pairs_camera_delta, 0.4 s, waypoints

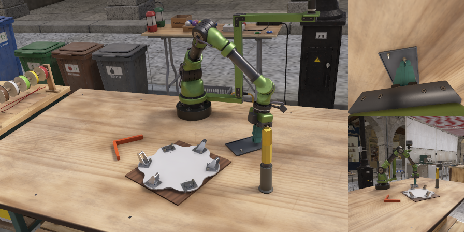R 327 92 1413, -6 92 40, 35 39 -85, 3. Camera 783, -10 -89 -45

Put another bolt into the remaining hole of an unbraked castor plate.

position x=-47 y=+0 z=+1 rotation rx=+0.3 ry=-0.7 rz=-0.3 grip=+1
